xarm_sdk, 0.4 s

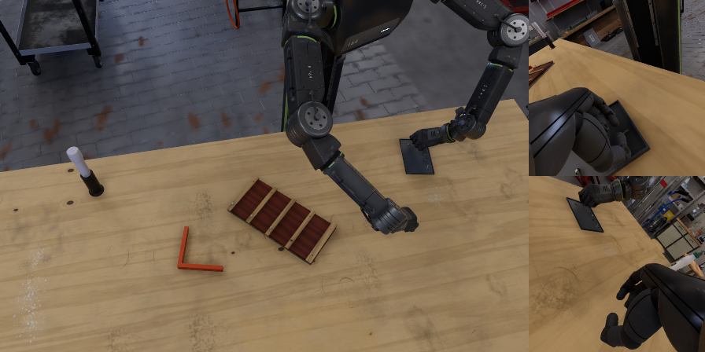R 575 -182 103, -1 0 -100, 0 100 0, 12, tips 14 22 90, 14 56 92, 5 36 62, -8 34 55, -18 33 50. L 338 152 17, -23 15 -96, 56 83 0, 4, tips 15 -27 90, 15 -52 92, 5 -37 62, -8 -34 55, -18 -33 50. Base. Camera 859 -788 1200, -47 28 -84, 50 87 1
right.set_servo_cartesian([574.6, -181.7, 103.3, 180.0, -0.3, -179.8])
right.set_gripper_position(124)
right.move_thumb(13.9, 22.1, 90.3)
right.move_index(14.3, 56.5, 91.6)
right.move_middle(5.4, 36.4, 62.3)
right.move_ring(-8.2, 33.6, 55.4)
right.move_little(-17.9, 32.9, 50.3)
left.set_servo_cartesian([338.2, 152.4, 16.6, -179.9, -16.0, 145.6])
left.set_gripper_position(44)
left.move_thumb(14.7, -27.5, 90.2)
left.move_index(15.0, -51.5, 91.8)
left.move_middle(5.2, -37.0, 61.9)
left.move_ring(-8.4, -34.0, 55.5)
left.move_little(-18.3, -33.0, 49.9)
base.move(0.0, 0.0, 0.0)

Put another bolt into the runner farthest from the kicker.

right.set_servo_cartesian([574.6, -181.9, 103.2, 179.9, -0.3, -179.8])
right.move_thumb(13.8, 21.8, 90.1)
right.move_index(14.9, 57.3, 91.6)
right.move_middle(5.4, 36.4, 62.4)
right.move_ring(-8.3, 33.6, 55.4)
right.move_little(-17.8, 32.9, 50.3)
left.set_servo_cartesian([336.6, 155.9, -0.3, -180.1, -16.0, 145.6])
left.set_gripper_position(45)
left.move_thumb(14.8, -26.8, 90.2)
left.move_index(14.9, -51.8, 91.8)
left.move_middle(5.2, -37.0, 61.4)
left.move_ring(-8.4, -33.8, 54.8)
left.move_little(-18.2, -33.0, 49.6)
base.move(-0.1, -0.1, 0.0)
